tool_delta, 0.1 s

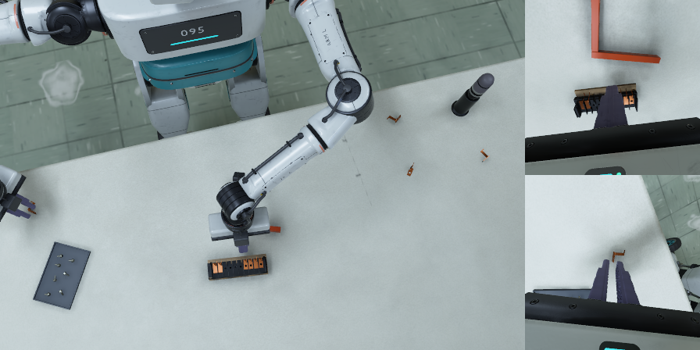R -579 1227 269, 0 100 0, 40 0 92, 14. L -40 1221 177, 3 98 -21, 99 0 14, 0. Base. Camera 1278, 1 96 28, 100 -1 0

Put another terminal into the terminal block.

R499500509 L500500500 B500500500
